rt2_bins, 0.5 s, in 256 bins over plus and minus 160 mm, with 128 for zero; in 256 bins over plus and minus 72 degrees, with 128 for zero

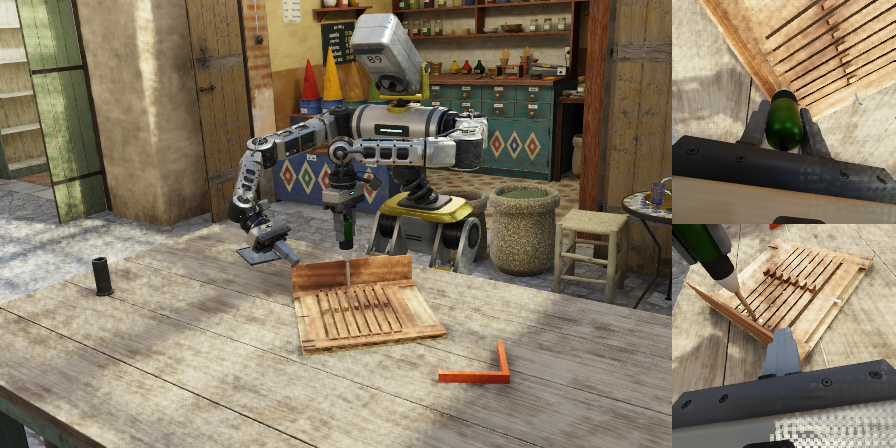R 565 -12 101, 1 85 -52, 100 -1 0, 0. L 495 101 165, 1 0 -100, 100 1 1, 35. Base. Camera 1705 1019 677, -75 -59 -30, -60 80 -6

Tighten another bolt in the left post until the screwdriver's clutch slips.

0 128 128 128 128 128 128 255 128 128 128 128 128 128 196 128 128 128
